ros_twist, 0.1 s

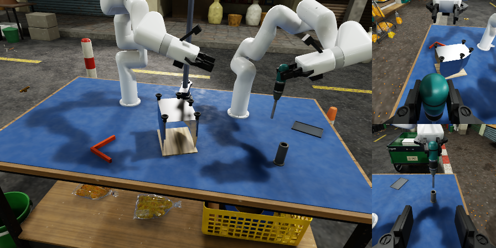R 472 150 421, 1 95 -32, 100 -1 0, 60. L 469 428 409, 14 -93 -35, -99 -14 0, 34. Camera 1356 195 705, -84 -11 -53, -15 99 4

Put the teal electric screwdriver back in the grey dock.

right_twist: {linear: {x: -0.008, y: -0.064, z: 0.004}, angular: {x: 0.00, y: 0.00, z: 0.00}}
right_gripper: {position: 0.060}
left_twist: {linear: {x: -0.009, y: 0.177, z: -0.147}, angular: {x: -0.05, y: -0.01, z: 0.16}}
left_gripper: {position: 0.000}
